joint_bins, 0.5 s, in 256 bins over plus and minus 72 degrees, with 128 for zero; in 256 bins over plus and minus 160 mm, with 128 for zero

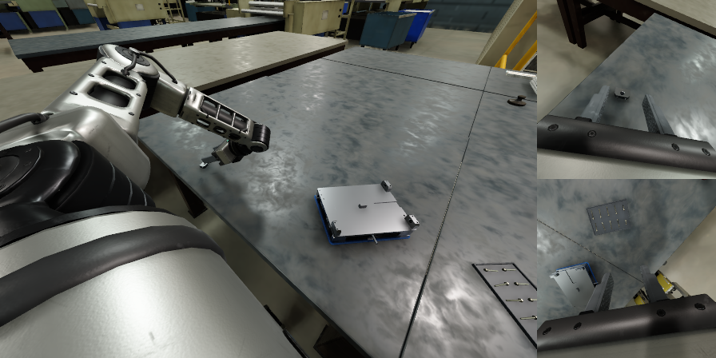R joints 114 48 -89 98 -71 106 94, 429 -222 292, 0 0 -100, -67 -75 0, 44. L joints 100 66 -134 101 56 -106 -29, 324 543 62, -31 80 -52, 93 36 0, 54. Torso joints 336. Base. Head 44 45. Camera 98 57 451, 50 49 -71, 70 -72 0

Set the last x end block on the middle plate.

128 128 128 128 128 128 128 103 123 125 128 120 129 131 129 125 128 128 128 128 128 128
